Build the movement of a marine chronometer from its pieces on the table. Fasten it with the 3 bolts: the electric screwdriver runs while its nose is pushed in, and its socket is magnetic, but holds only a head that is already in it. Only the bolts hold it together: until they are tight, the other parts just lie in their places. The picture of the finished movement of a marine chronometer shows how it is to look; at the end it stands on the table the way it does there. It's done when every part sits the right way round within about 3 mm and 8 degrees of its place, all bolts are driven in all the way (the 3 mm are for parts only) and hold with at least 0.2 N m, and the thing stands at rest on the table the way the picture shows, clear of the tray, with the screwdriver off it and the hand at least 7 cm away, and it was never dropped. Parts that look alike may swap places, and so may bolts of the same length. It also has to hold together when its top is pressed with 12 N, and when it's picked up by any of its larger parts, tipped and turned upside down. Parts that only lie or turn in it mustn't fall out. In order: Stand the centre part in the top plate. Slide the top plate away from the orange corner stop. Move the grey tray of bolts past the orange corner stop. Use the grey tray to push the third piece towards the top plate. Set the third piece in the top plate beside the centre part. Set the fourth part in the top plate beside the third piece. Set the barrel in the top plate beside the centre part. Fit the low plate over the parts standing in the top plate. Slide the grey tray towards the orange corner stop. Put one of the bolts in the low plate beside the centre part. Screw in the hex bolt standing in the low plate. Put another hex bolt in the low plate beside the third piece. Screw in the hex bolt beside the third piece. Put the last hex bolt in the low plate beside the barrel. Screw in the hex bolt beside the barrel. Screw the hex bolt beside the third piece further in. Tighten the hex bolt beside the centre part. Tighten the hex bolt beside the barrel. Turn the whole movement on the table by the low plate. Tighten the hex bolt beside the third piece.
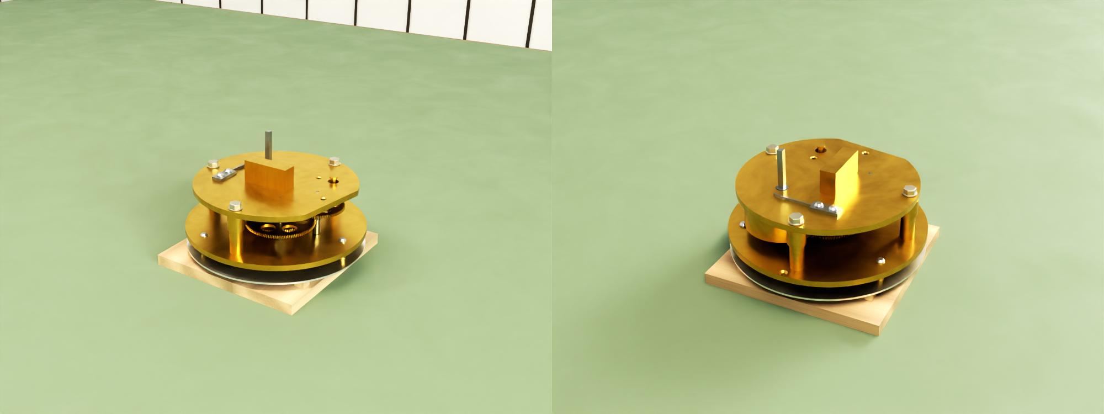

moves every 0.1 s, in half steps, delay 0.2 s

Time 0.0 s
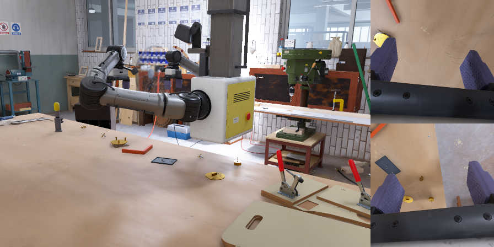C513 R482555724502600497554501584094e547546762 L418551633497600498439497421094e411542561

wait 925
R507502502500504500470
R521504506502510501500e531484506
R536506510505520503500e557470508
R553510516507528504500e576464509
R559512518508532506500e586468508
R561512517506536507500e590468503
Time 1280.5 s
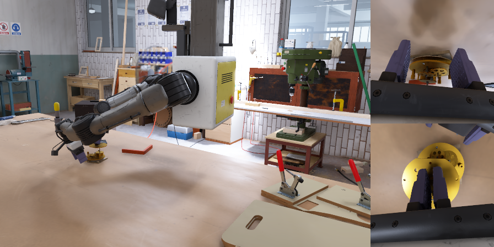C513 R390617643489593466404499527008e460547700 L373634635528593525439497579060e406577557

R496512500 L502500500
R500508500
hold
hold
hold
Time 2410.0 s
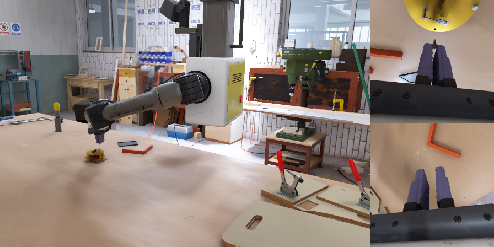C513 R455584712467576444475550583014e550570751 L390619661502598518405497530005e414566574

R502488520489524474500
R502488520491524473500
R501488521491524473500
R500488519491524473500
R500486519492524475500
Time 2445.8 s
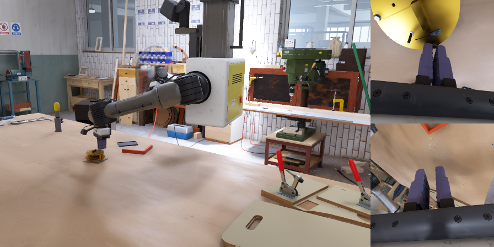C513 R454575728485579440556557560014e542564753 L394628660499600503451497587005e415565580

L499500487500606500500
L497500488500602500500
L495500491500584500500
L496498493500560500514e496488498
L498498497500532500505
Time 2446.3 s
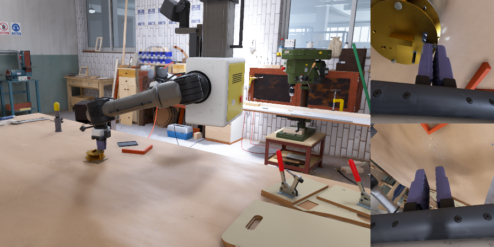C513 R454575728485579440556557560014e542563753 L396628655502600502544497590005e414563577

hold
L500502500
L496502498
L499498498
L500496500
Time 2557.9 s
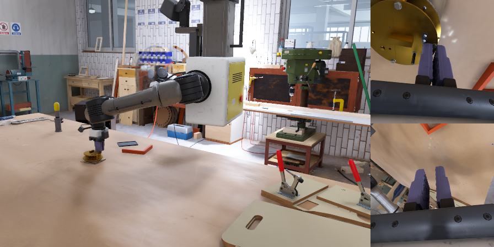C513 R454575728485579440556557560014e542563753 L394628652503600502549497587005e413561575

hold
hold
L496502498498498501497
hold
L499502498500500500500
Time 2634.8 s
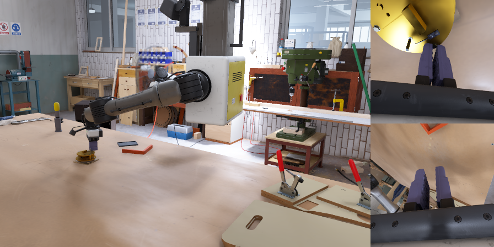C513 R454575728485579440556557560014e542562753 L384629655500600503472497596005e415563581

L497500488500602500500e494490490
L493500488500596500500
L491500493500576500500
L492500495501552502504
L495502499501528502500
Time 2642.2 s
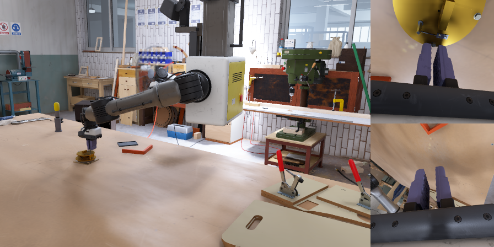C513 R454575728485579440556557560014e542563753 L378628658497600502405497530008e416563585

L487500494500392500500e501500502
L490500495500406500500
L492500495500428500500
L497504495500458500500
L498504497500484500500
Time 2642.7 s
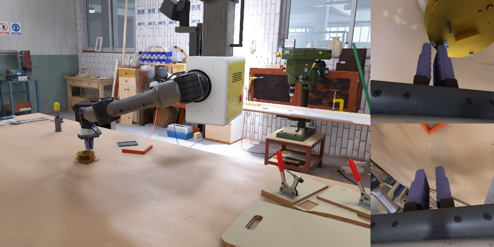C513 R454575728485579440556557560014e542563753 L374628656496600500416497446008e417564586

L500504500
hold
L500502500
L500502500500500500497
hold
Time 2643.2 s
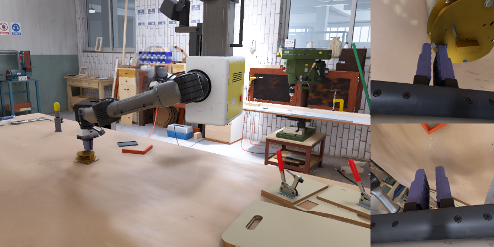C513 R454575728485579440556557560014e542563753 L373628654497600499433497426008e417565586

hold
hold
hold
hold
hold
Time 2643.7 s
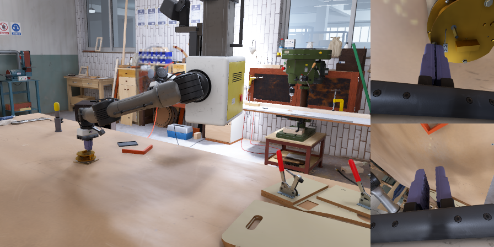C513 R454575728485579440556557560014e542563753 L373628654497600499433497425000e418565586

L500500500
hold
hold
hold
hold
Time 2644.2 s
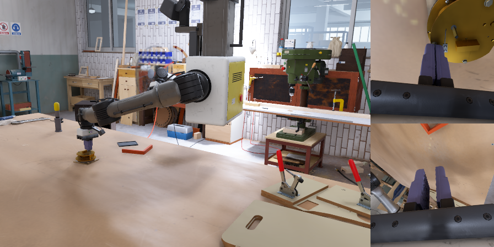C513 R454575728485579440556557560014e542563753 L373628654497600499433497426000e417565586

hold
hold
hold
hold
hold
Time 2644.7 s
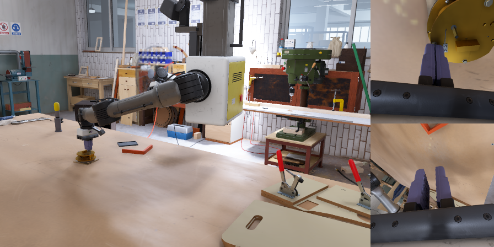C513 R454575728485579440556557560014e542563753 L373628654497600499433497426000e417565586

hold
hold
L501500502500506500500
L504502502500526500500
L508502505498552501500
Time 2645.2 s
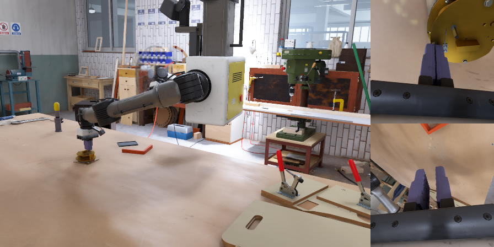C513 R454575728485579440556557560014e542563753 L373628654497600499433497426000e417565586

L510504505498580501500
L515504505499600498500
L515502502499608498500
L513502499500608500500e495492491
L514502496500608500500
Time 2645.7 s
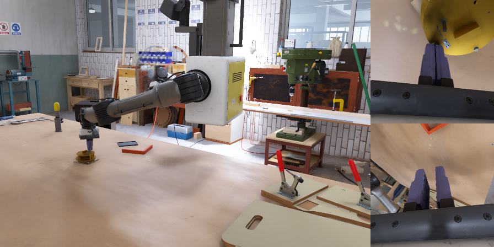C513 R454575728485579440556557560014e542563753 L375628657496600500407496462000e418565586

L512502493500608500500
L511502491500608500500
L510502489500610500500e492492484
L507502489500610500500
L506502487500608500500
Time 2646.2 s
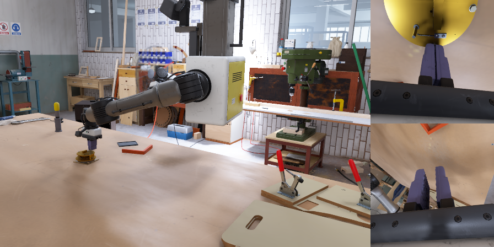C513 R454575728485579440556557560014e542563753 L381628658498600503424497565000e416564583

L503502486500608500500
L501502486499608498500e494492487
L498504485499608498500
L494504487500602500500
L496504489500582500500
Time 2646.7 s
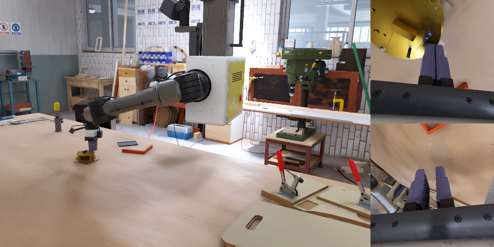C513 R454575728485579440556557560014e542563753 L385628653501600503513497599000e414562579

L495504491500558500509
L497504495500528500500
hold
hold
hold
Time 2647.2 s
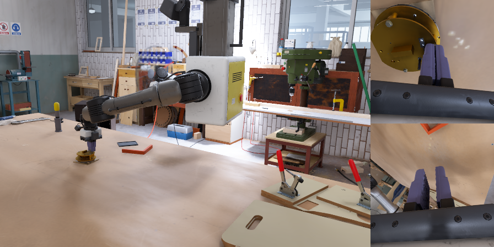C513 R454575728485579440556557560014e542563753 L384628650502600502570497571000e414561577

hold
L499502498
L499498498
L499496498
hold
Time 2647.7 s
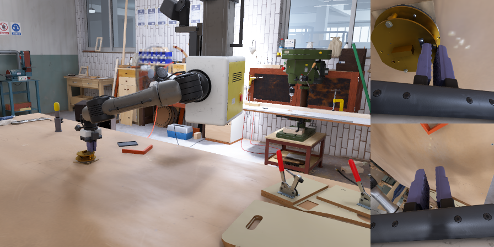C513 R454575728485579440556557560014e542563753 L384629650502600502571497571008e414561577

hold
L500498500
hold
hold
hold
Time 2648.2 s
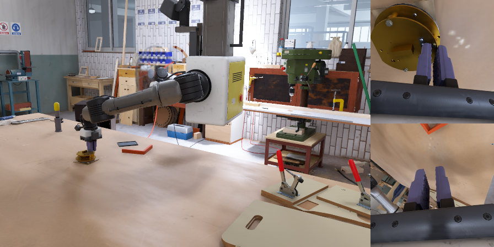C513 R454575728485579440556557560014e542563753 L384628649502600502570497571008e414561577

hold
hold
hold
hold
hold
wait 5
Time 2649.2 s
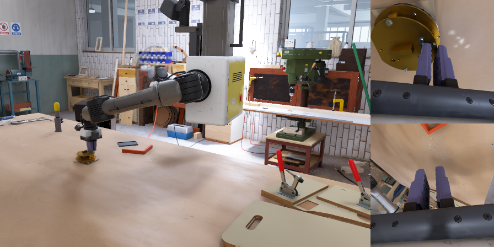C513 R454575728485579440556557560014e542563753 L384628650502600502570497571008e414561577

hold
hold
hold
hold
hold
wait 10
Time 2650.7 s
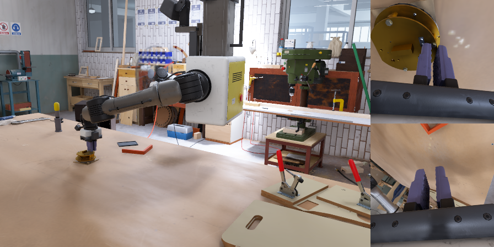C513 R454575728485579440556557560014e542563753 L384628650502600502570497571008e414561577

hold
hold
hold
hold
hold
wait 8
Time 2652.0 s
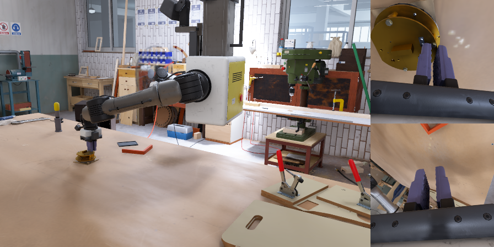C513 R454575728485579440556557560014e542563753 L384628650502600502570497571008e414561577

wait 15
L500500500499492498500
L502498503499470498500e500494507
L504498507499444498500
L503498510500418500500
L504502511500400500500
L503502512500394500500
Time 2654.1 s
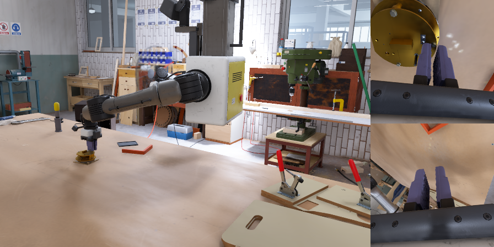C513 R454575728485579440556557560014e542563753 L385628651503600502547497588008e414561578

L501500513500394500500e504502514
L498498513500394500500
L494498513500394500500
L493500511500394500500
L490500511500394500500e505502516
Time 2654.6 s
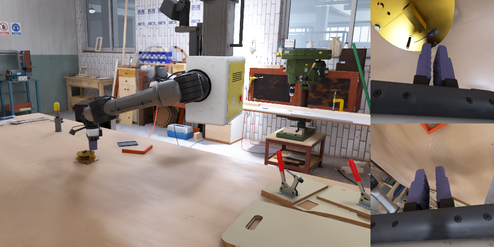C513 R454575728485579440556557560014e542562753 L383628656500600504454497589008e415562581

L487502506500394500500
L486500504500394500500
L488500503500396500500
L488502500500394500500e503500510
L489502497500394500500
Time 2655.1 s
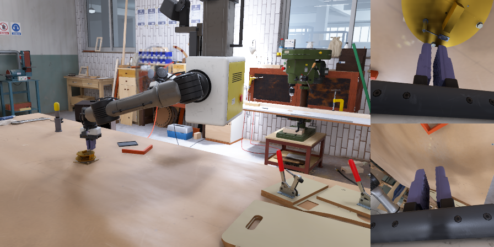C513 R454575728485579440556557560014e542563753 L378628658497600502402496521008e417564584

L487498494500394500500
L490500492500394500500
L490500492500404500500
L493500492500424500500
L497500495500450500500e498498497
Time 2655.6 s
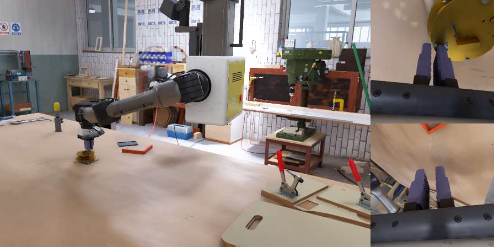C513 R454575728485579440556557560014e542562753 L374628654496600499434496425008e417565585

L499502498500476500500
L497504499
hold
L500504500
hold
